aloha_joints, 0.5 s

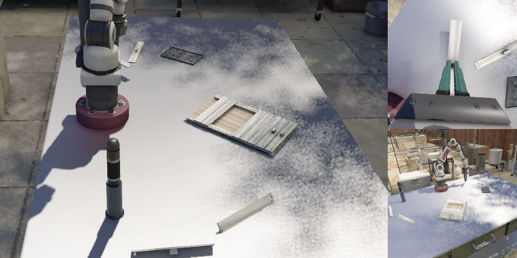R joints -80 28 127 16 24 102, 28 337 62, -11 12 -99, 74 67 0, 7. Camera 69 -1439 925, 13 82 -56, 99 -12 7
[-1.397, 0.481, 2.222, 0.282, 0.410, 1.774, 0.08]

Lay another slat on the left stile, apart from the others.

[-1.110, 0.358, 2.274, 0.130, 0.573, 1.817, 0.00]
